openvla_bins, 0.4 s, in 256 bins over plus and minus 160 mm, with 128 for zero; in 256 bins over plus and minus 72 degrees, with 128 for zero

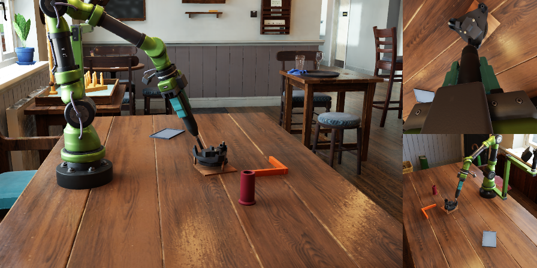R -55 -77 1412, 38 84 38, -28 50 -82, 36. Camera 489, 0 -97 -26

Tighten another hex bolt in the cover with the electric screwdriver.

133 105 124 127 127 132 1
